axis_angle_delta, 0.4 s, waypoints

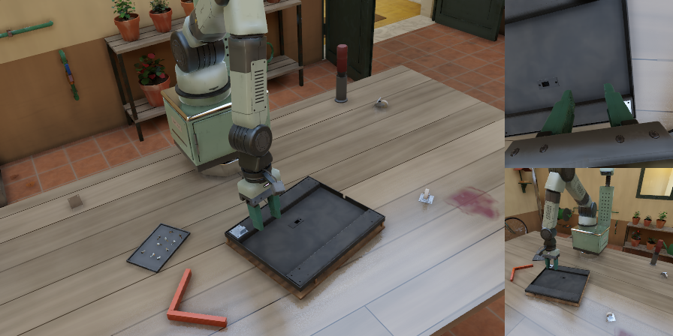R 405 -73 82, 11 4 -99, 22 -98 -1, 47. Camera 1191 -469 869, -73 35 -58, 48 87 -9

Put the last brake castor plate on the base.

position: -4.6 -13.4 1.0; rotation: 0.07 -0.95 -0.29 5.5
